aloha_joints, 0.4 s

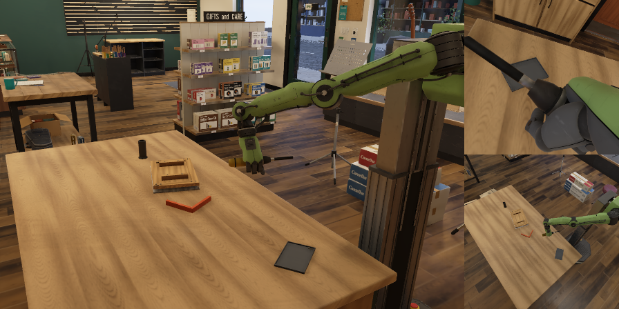R joints -65 39 3 83 62, -300 -547 203, -20 21 -96, 90 -34 -27, 0, tips 35 65 102, 20 39 66, 5 38 66, -10 36 60. Torso joints 852. Base. Camera 790 -1274 750, -81 47 -34, 50 87 1
[-1.134, 0.686, 0.058, 1.455, 1.088, 0.00, 0.035, 0.065, 0.102, 0.020, 0.039, 0.066, 0.005, 0.038, 0.066, -0.010, 0.036, 0.060, 0.852, 0.000, 0.000, 0.000]

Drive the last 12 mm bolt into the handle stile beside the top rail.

[-1.130, 0.685, 0.049, 1.458, 1.085, 0.00, 0.035, 0.065, 0.102, 0.021, 0.047, 0.058, 0.005, 0.046, 0.060, -0.010, 0.043, 0.053, 0.852, 0.097, 0.000, 0.001]
